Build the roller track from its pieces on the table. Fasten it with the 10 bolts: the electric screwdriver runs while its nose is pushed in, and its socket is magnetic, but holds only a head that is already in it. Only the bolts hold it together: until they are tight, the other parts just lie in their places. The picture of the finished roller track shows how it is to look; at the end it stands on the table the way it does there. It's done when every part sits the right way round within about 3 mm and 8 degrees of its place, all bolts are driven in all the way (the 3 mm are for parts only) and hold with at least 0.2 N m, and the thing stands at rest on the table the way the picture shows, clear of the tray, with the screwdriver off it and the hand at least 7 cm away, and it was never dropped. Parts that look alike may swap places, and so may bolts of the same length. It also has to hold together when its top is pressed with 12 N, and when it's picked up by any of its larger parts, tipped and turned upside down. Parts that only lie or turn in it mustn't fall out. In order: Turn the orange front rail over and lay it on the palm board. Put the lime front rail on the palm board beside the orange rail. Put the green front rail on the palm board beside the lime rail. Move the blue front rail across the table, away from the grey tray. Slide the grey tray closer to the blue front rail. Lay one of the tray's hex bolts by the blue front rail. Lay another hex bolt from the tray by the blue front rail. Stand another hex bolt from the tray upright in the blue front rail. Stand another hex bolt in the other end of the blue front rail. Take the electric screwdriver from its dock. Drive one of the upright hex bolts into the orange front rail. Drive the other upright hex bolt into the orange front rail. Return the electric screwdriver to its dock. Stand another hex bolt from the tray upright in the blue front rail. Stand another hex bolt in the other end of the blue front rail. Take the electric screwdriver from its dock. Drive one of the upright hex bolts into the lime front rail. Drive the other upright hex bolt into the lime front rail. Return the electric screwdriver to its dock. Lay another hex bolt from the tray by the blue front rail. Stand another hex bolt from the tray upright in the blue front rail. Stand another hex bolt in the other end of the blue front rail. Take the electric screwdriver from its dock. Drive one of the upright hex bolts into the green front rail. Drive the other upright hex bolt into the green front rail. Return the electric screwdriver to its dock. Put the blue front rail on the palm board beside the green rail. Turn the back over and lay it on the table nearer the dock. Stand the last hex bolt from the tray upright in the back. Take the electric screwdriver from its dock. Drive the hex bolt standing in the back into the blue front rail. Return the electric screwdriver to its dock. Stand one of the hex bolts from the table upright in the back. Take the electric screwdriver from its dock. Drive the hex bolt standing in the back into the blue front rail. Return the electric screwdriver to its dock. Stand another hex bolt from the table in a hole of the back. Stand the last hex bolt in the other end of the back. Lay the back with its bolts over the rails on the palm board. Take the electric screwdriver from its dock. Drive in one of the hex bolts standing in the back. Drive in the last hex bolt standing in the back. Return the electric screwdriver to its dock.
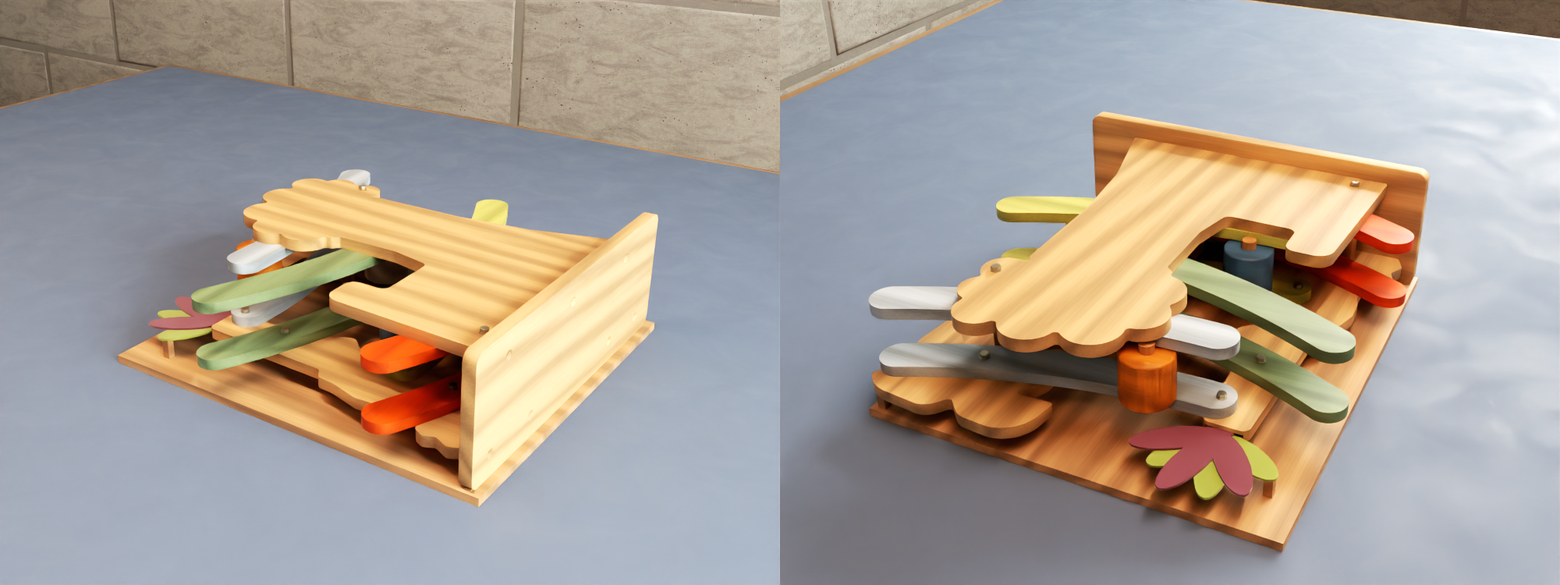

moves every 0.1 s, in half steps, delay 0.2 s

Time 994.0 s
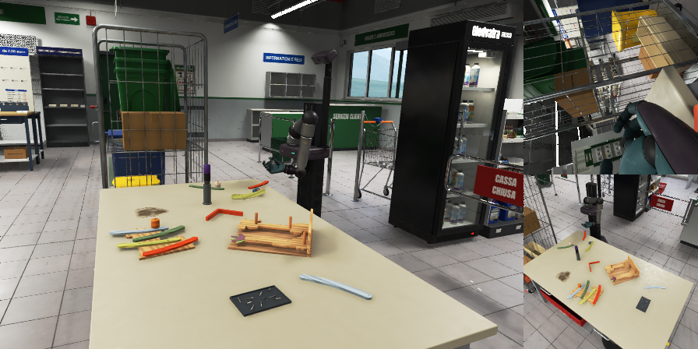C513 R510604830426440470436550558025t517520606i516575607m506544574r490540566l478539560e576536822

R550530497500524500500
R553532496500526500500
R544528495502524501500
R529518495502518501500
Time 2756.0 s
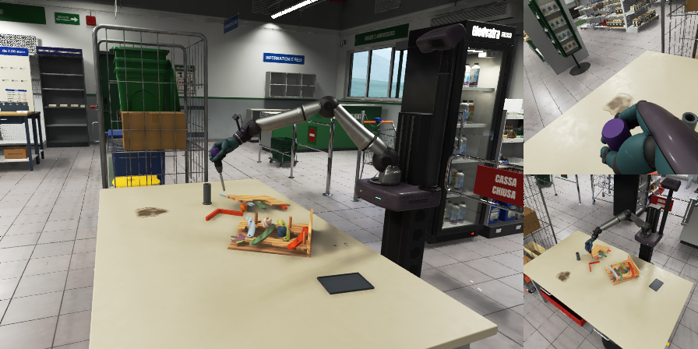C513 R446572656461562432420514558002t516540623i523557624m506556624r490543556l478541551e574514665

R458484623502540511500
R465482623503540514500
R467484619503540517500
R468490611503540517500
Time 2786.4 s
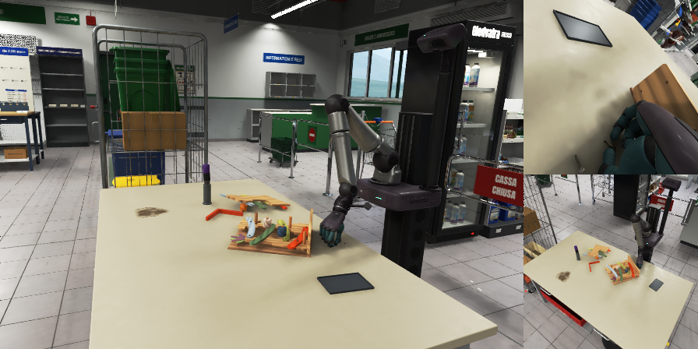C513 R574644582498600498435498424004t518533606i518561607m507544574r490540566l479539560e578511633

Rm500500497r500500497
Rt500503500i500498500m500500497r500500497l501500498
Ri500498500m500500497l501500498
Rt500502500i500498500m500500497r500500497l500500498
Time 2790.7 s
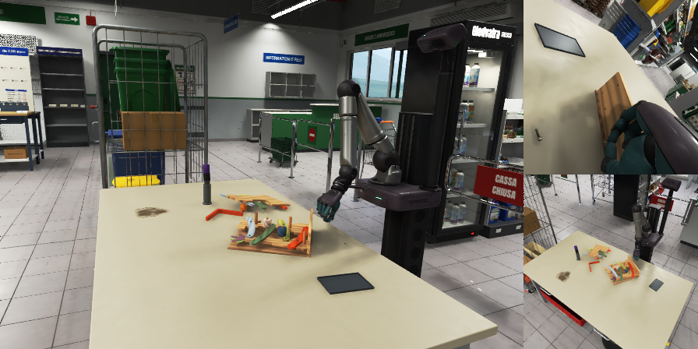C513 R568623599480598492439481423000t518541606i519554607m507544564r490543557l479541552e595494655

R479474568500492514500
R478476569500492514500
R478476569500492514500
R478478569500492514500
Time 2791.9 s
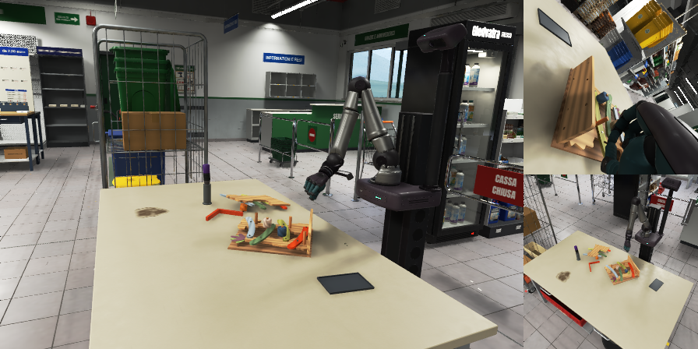C513 R556612633459590489458470415000t518541605i519554607m507544565r490542558l478541553e611490676

R476498573504490512500e505512532
R478500574507490512500
R479502575507490512500
R480500573508488510500t500501500
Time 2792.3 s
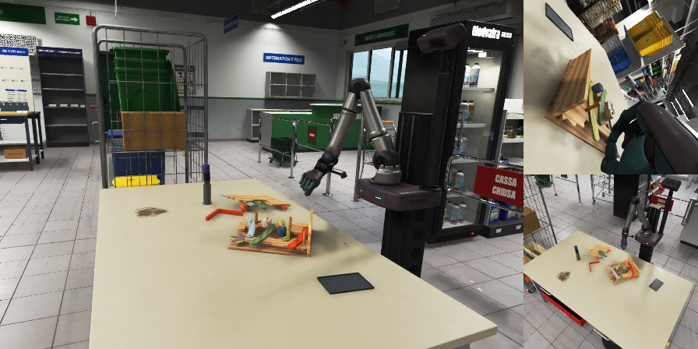C513 R551612647452587488466469411000t518541605i519554607m507544565r490542558l478541553e612492683

R480502573508488510500
R479504572508488510500
R479508572508488510500
R477512571509488508500e487522537
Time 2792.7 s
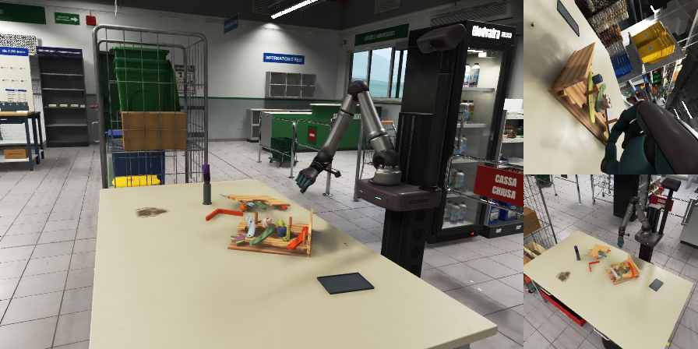C513 R547612660448584488474471408000t518541606i519554607m507544565r490542558l478541553e612494687

R475514570509486508500
R474518569510486507500
R473520571512486508500
R475524570512486508500
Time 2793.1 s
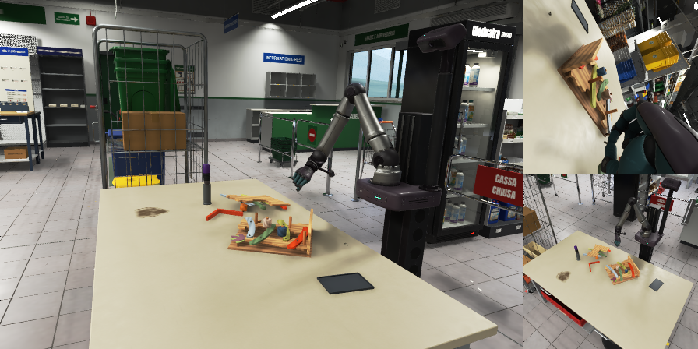C513 R543614672444582488483475405000t518541606i519554607m507544565r490542558l478541553e609498693

R477528571512484508500
R479532568511484505500
R480534563511484505500
R481538562514484504500
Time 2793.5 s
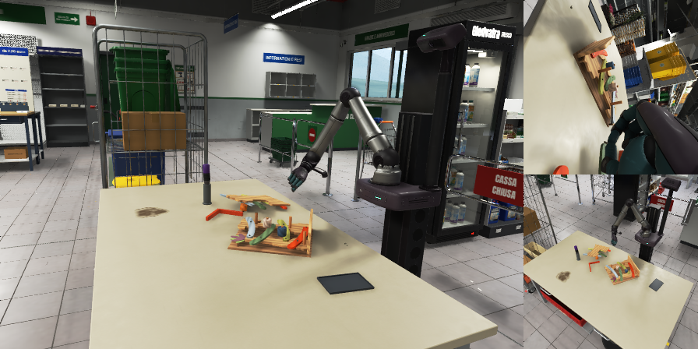C513 R538618685442580488493481402000t518541606i519554607m507544565r490542558l478541553e605504699

R484540561514482504500e476544532
R486546558513482502500
R488548552512484500500
R489548538509488501500
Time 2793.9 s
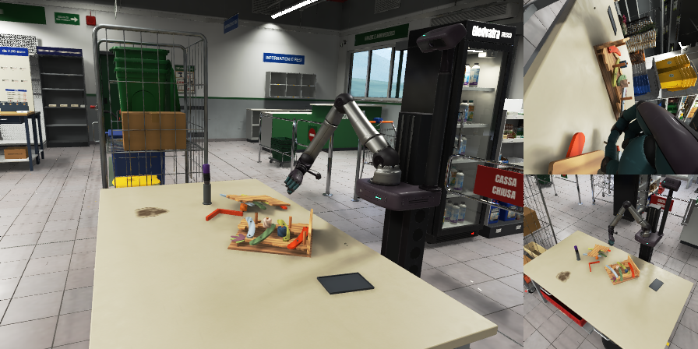C513 R535625696441580488504488401000t518541606i519554607m507544565r490542558l478541553e600512704

R490544529509490501500
R493532517
R496518509
hold
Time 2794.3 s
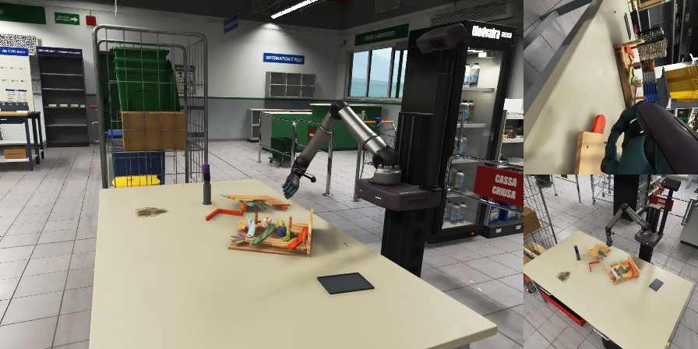C513 R533633703442580488511494401000t518541606i519554607m507544565r490542558l478541553e596519707

hold
hold
hold
hold
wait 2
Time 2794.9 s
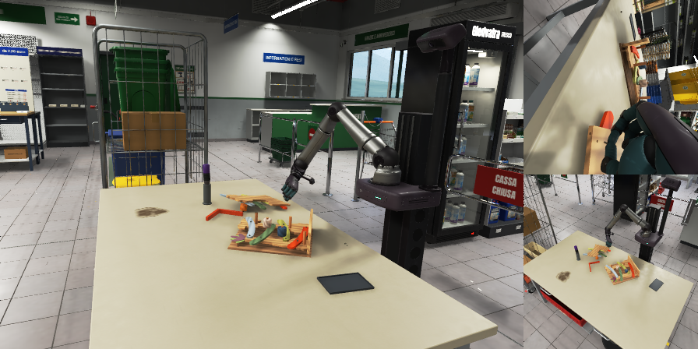C513 R533635703442580488512494401000t518541606i519554607m507544565r490542558l478541553e595520708

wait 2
R502498501499498502500
R503498499498500506500
R504500501498500513500
R506500499497502522500
R504502501497502527500
R504502501496502531500
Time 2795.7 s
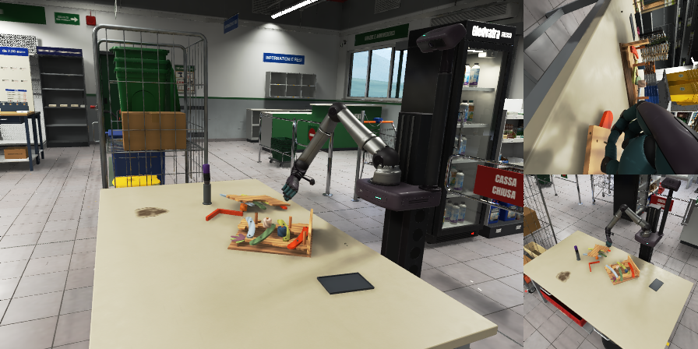C513 R533635703437576488512494401000t518541606i519554607m507544565r490542558l478541553e597520710

R506502499495502533500e536526543
R507502500494502534500
R508504498495502533500
R506504499496502528500
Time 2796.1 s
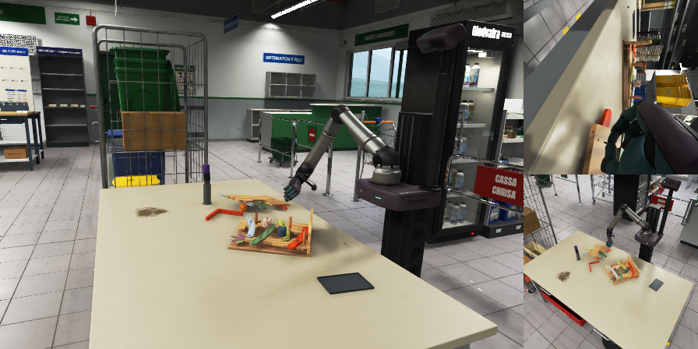C513 R533635704425565487512494401000t518541606i519554607m507544565r490542558l478541553e601523714

R506504499497502522500
R503500499
hold
hold
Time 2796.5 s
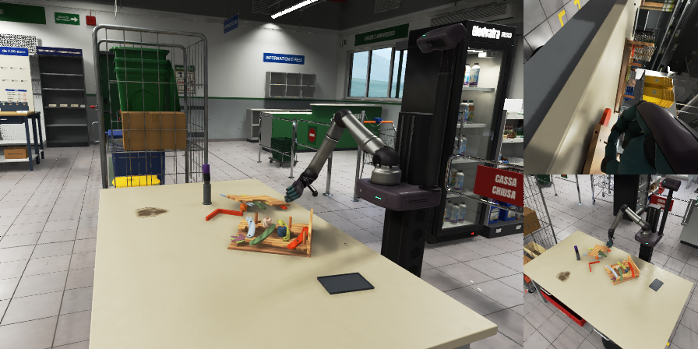C513 R533635704415551487512494401000t518541606i519554607m507544565r490542558l478541553e607529721

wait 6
R506502499499498509500
R510504499499498516500
R511506498498500518500
R507506497497502515500
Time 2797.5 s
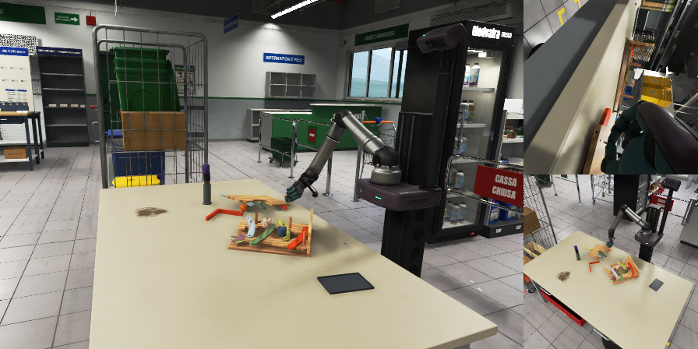C513 R533635704414549486513494401000t518541606i519554607m507544565r490542558l478541553e608530723

R501506496498500511500
R499506497500500507500
R499504497499500504500
R499502497
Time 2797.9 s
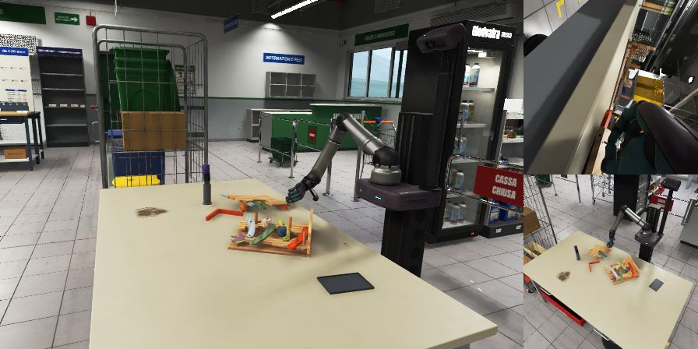C513 R534636703410541486513494401000t518541606i519554607m507544565r490542558l478541553e610534725

R499500497501500503500
R498498499499500504500
R499498497499500504500
R499500497498500506500
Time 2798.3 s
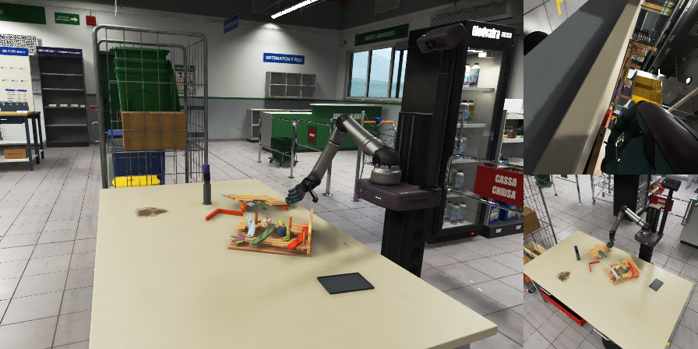C513 R534636703409540486513494401000t518541606i519554607m507544565r490542558l478541553e610535726

R501500496500500507500e511510509
hold
R502498497499500504500
R501498498499500504500
